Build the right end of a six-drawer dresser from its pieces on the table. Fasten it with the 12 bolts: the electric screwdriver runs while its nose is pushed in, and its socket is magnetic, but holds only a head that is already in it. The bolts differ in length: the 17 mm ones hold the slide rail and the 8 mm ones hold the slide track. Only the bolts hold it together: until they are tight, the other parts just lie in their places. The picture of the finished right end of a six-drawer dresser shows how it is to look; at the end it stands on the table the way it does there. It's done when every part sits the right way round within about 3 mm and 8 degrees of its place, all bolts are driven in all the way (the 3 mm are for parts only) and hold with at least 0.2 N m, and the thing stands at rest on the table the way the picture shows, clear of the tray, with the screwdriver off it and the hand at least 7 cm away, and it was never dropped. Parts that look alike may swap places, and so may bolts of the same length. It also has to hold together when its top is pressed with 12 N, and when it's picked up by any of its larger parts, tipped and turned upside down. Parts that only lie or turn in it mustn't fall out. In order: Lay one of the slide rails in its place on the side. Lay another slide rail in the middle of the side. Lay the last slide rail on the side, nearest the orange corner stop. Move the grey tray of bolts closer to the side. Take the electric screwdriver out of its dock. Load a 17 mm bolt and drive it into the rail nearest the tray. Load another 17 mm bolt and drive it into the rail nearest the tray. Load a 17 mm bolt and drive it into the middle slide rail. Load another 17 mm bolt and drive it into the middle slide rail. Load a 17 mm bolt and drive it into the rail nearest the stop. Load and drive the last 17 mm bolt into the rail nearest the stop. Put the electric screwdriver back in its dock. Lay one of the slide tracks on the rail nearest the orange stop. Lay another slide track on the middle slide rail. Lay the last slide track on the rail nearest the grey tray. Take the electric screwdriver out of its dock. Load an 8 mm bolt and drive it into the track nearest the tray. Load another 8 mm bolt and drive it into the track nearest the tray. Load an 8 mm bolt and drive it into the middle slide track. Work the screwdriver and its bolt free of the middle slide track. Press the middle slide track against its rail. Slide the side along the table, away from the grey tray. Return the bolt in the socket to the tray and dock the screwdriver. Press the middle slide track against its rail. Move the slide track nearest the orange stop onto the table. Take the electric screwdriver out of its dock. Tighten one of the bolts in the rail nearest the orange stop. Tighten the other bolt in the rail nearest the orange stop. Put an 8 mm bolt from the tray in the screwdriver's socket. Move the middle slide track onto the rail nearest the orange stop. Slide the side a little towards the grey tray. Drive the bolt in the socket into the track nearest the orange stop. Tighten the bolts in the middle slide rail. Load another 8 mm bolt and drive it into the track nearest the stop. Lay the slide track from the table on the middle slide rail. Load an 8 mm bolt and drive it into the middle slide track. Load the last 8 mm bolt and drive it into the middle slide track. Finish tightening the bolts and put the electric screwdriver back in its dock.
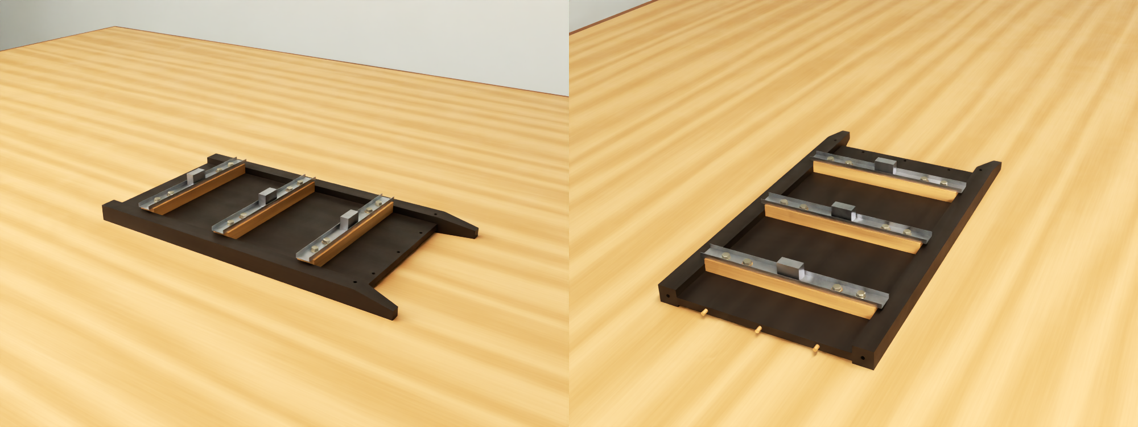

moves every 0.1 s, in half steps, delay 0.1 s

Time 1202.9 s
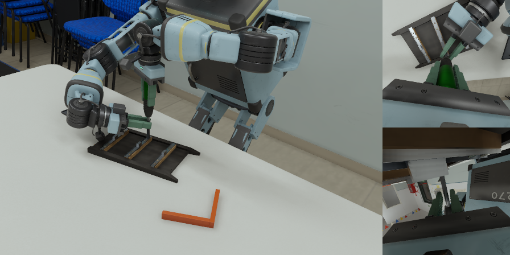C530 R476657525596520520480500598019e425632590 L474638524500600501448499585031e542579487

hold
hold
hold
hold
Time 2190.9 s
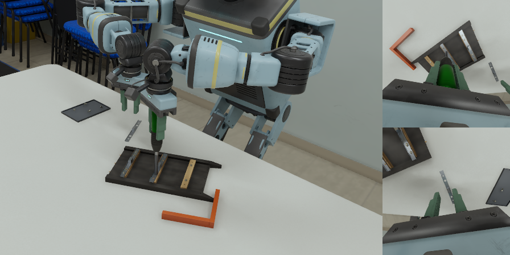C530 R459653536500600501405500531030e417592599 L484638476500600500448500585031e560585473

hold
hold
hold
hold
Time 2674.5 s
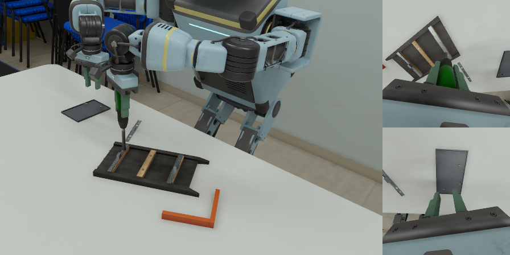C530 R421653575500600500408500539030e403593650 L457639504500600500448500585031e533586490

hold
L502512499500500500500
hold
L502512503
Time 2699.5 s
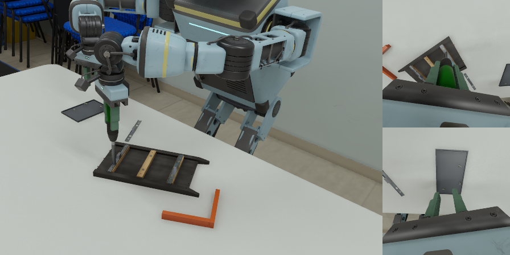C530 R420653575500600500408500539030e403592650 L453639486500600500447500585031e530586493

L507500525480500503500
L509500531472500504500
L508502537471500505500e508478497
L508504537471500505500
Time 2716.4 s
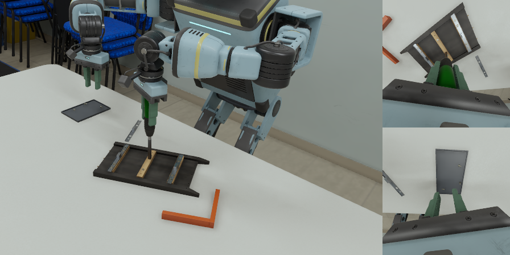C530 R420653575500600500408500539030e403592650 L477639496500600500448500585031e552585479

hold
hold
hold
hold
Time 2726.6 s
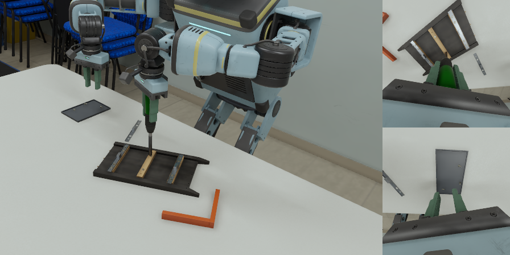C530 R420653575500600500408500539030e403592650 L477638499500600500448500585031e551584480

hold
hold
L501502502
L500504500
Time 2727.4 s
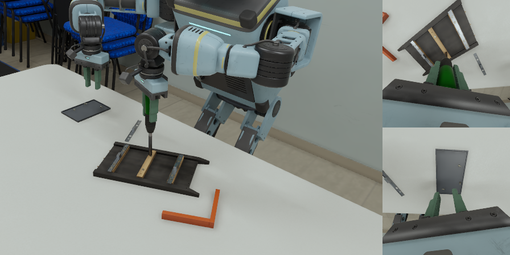C530 R420653575500600500408500539030e403592650 L477638499500600500448500585031e551584480

hold
L500504500
hold
hold
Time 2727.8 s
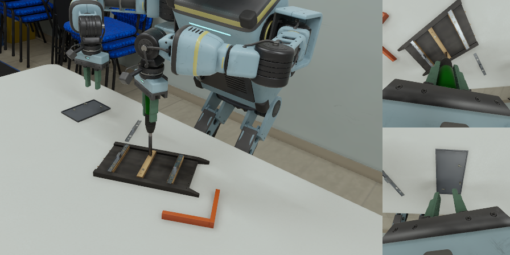C530 R420653575500600500408500539030e403592650 L477638499500600500448500585031e551584480

hold
hold
hold
hold
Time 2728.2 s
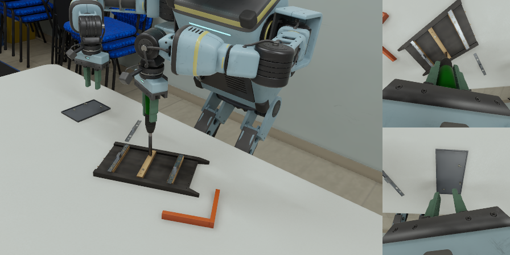C530 R420653575500600500408500539030e403592650 L477638499500600500448500585031e551584480

hold
hold
hold
hold
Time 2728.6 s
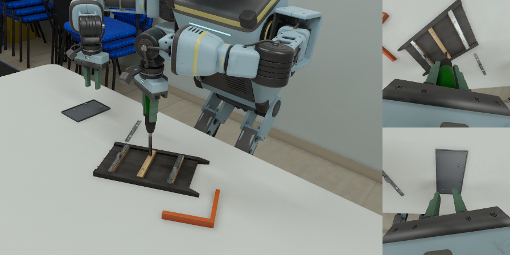C530 R420653575500600500408500539030e403592650 L477638499500600500448500585031e551584480

hold
hold
hold
hold
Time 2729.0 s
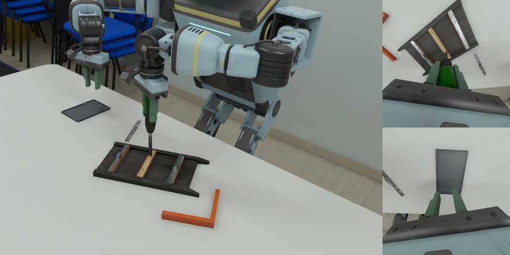C530 R420653575500600500408500539030e403592650 L477638499500600500448500585031e551584480

hold
hold
hold
L500508500
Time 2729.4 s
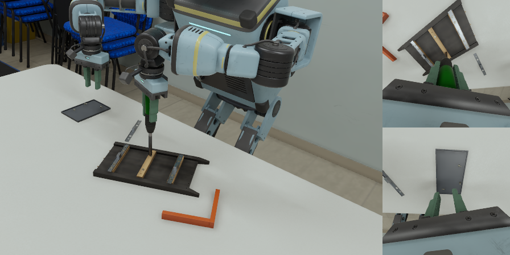C530 R420653575500600500408500539030e403592650 L477638499500600500448500585031e551584480

L500510500
L498512501
L498512501
L499512498
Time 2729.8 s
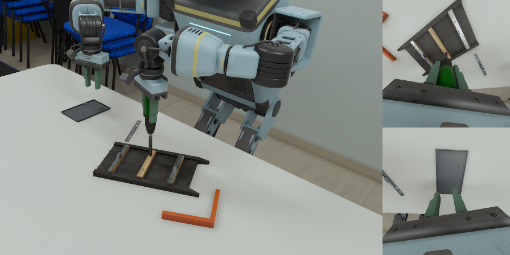C530 R421653575500600500408500539030e403592650 L477639499501600500448501585031e551584480

hold
L498512501
L500508503
hold
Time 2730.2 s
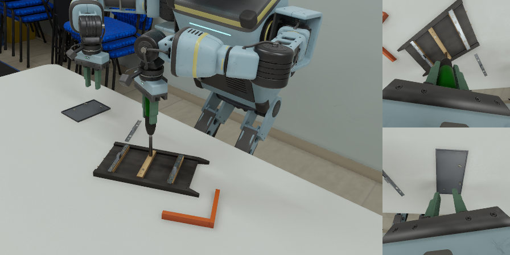C530 R421653575500600500408500539030e403592650 L477639499501600499448501585031e551585480

L498508501
hold
L498510501
hold
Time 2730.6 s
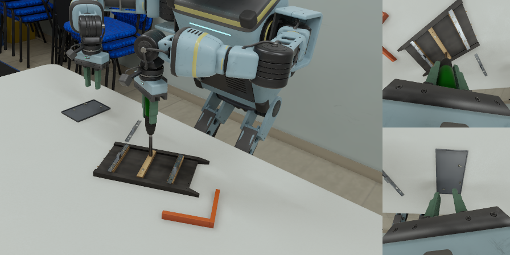C530 R421653575500600500408500539030e403592650 L477639499501600499448501585031e551585480

hold
hold
hold
hold
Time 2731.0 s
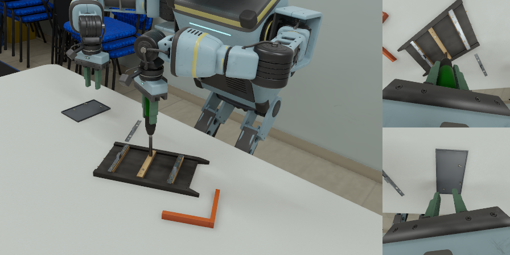C530 R421653575500600500408500539030e403592650 L477639499501600499448501585031e551585480

hold
L500506500
L500504500
L500500500
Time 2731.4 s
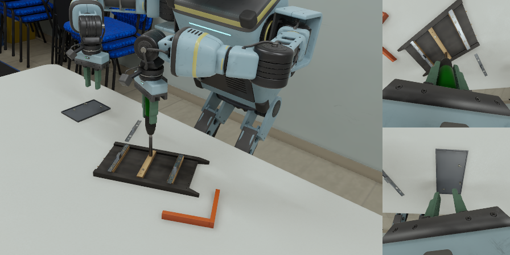C530 R420653575500600500408500539030e403592650 L477639499501600499448501585031e551585480

L498498501
L498498501
hold
hold
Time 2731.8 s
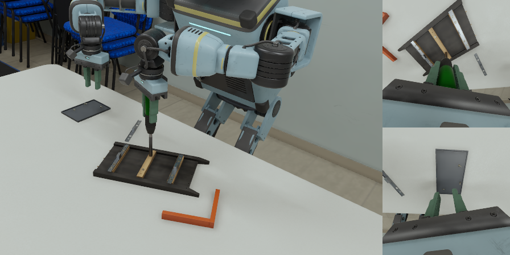C530 R420653575500600500408500539030e403592650 L477639499501600500448501585031e551584480

hold
hold
hold
hold
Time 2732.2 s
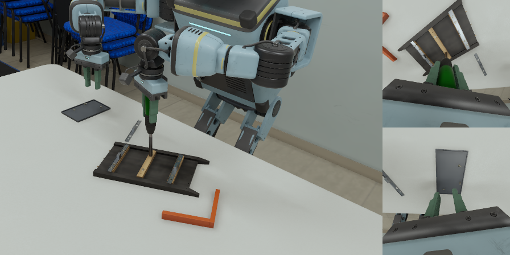C530 R420653575500600500408500539030e403592650 L477639499501600499448501585031e551584480

hold
hold
hold
hold
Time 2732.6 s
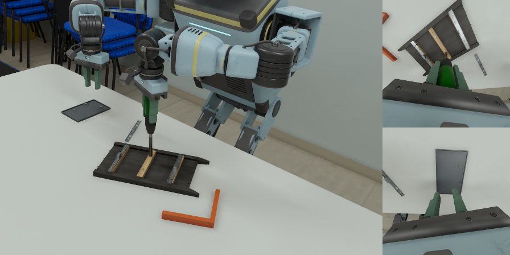C530 R420653575500600500408500539030e403592650 L477639499501600499448501585031e551584480

hold
hold
hold
hold
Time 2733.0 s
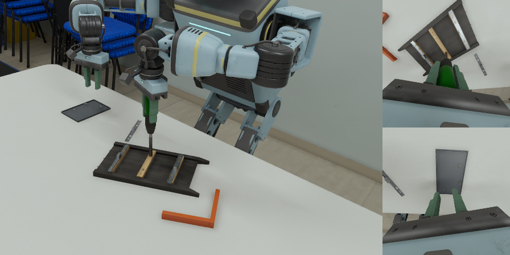C530 R420653575500600500408500539030e403592650 L477639499501600499448501585031e551584480

hold
hold
hold
hold
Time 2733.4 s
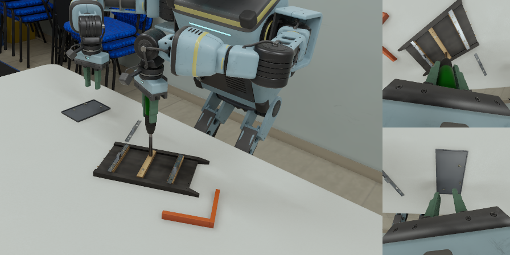C530 R420653575500600500408500539030e403592650 L477639499501600499448501585031e551584480

hold
hold
hold
hold
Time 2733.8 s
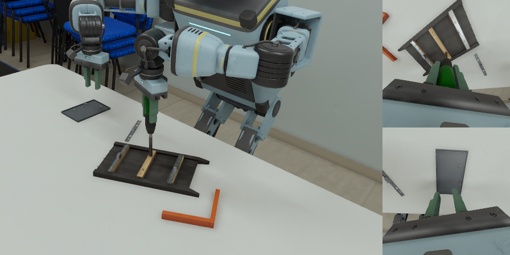C530 R420653575500600500408500539030e403592650 L477639499501600499448501585031e551584480

hold
hold
hold
hold
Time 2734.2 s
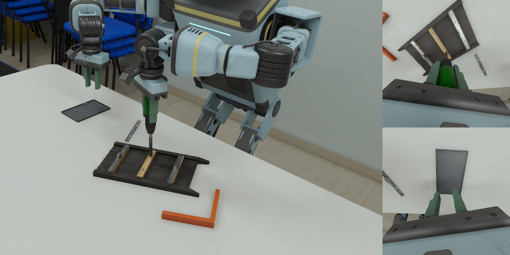C530 R420653575500600500408500539030e403592650 L477639499501600499448501585031e551584480

L500500497504500502500
L497500490510500500500
L494500479519500498500
L493502472526500495500
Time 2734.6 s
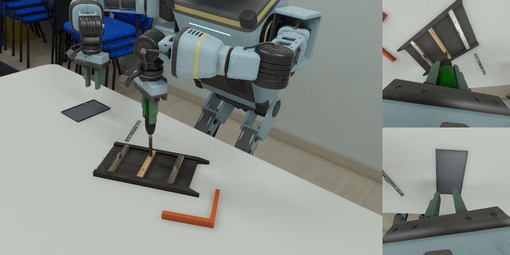C530 R420653575500600500408500539030e403592650 L477639497502600505448497585031e552585480

L494504469529500495500
L493506465531500494500
L492510463531500494500
L490512465531498494500
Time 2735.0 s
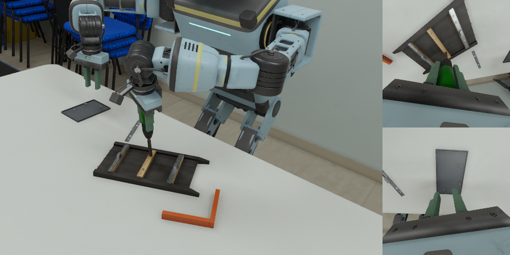C530 R420653575500600500408500539030e403592650 L475640490507596527447480583031e549590480

L491510469526498495500
L493506478520500497500
L496502485512500499500
L499496496504500499500
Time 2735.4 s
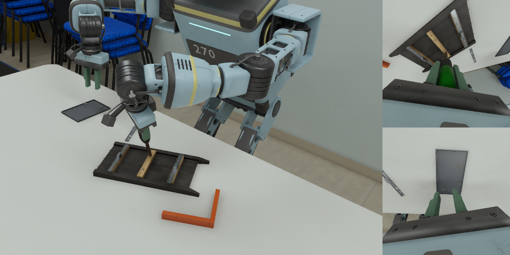C530 R420653575500600500408500539030e403592650 L474642485510589545446467577031e542594484

L500488500
L500478503498500501500e506482498
L501474502494500502500
L500476497484500502500
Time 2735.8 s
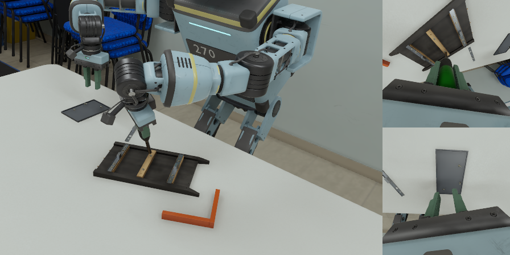C530 R420653575500600500408500539030e403592650 L474639485510589545446467577031e541593484

L499476493474500505500
L500468487462500509500
L499466483455500510500
L496468482455500510500
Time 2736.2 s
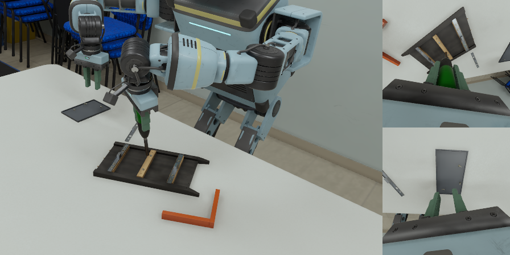C530 R420653575500600500408500539030e403592650 L474633483505597523447483583031e546587482

L493480485463500508500
L495506491478500504500
L499522498e504500499
L500516500498500501500
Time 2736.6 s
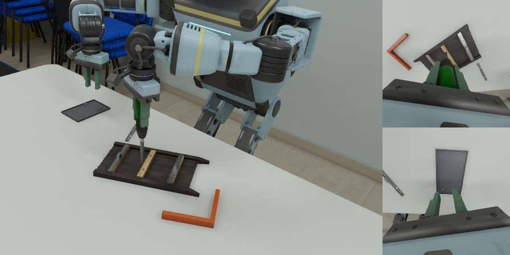C530 R420653575500600500408500539030e403592650 L473632480500600500448500585031e550582481

hold
hold
hold
hold
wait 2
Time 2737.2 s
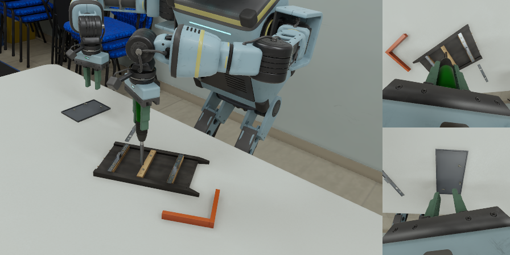C530 R420653575500600500408500539030e403592650 L473633480500600500448500585031e550582481

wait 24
L502502503
L503506508
L503512508
L502514503
L501512502
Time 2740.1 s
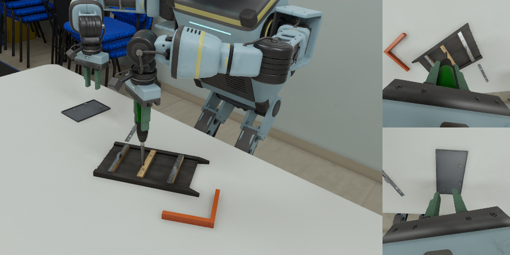C530 R420653575500600500408500539030e403592650 L473635481500600500448500585031e550583480

L500506500
L498502501
L498500501
hold
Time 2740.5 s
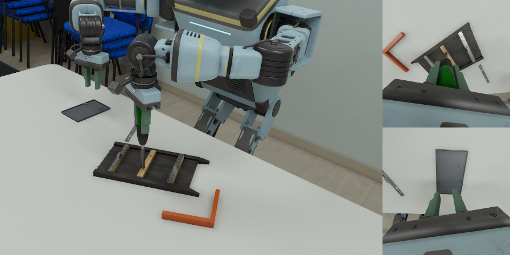C530 R420653575500600500408500539030e403592650 L473637481500600500448500585031e550584480

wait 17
L504500499
L506500498
L506500498
L503502500
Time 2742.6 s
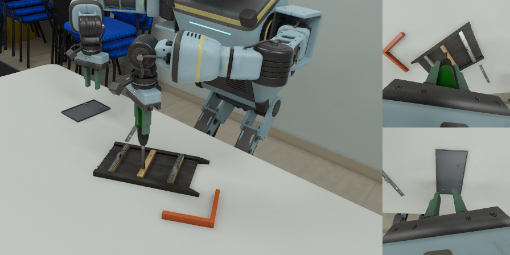C530 R420653575500600500408500539030e403592650 L474637481500600500448500585031e551584480

hold
L498502501
hold
hold
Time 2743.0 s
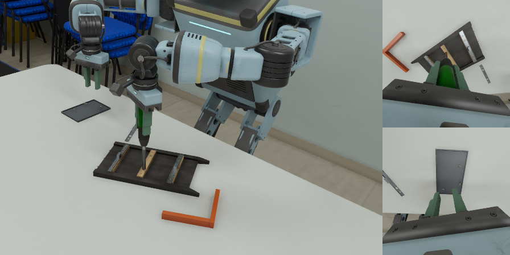C530 R420653575500600500408500539030e403592650 L474638481500600500448500585031e551584480

hold
hold
hold
hold
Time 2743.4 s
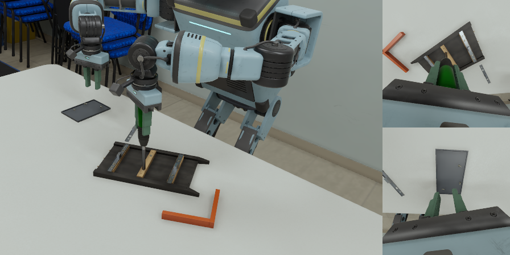C530 R420653575500600500408500539030e403592650 L474638481500600500448500585031e551584480

L500502500
hold
L500504500
L500506500
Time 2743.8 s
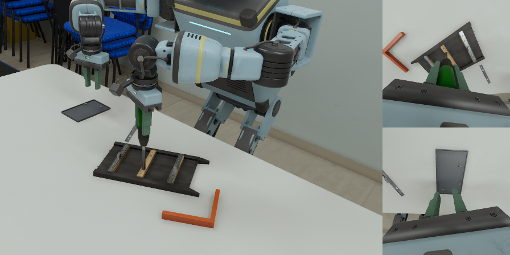C530 R420653575500600500408500539030e403592650 L474638481500600500448500585031e551584480

hold
hold
hold
hold
